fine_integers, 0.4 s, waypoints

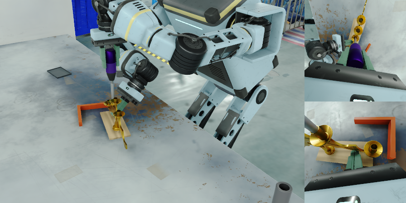R 518 6 781, 72 2 -69, 3 -100 -1, 0. L 541 43 1008, 0 1 -100, 99 -17 0, 36. Base. Camera 1000 1012 1442, -48 -73 -48, -84 54 1
51817,574,78125,-28729,-336,-12304,0,54096,4310,100751,-23957,-20154,-126,3566,0,0,0

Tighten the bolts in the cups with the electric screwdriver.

51791,469,77143,-28919,-376,-11998,500,54165,4336,100534,-23916,-20109,-159,31,-20,1,1
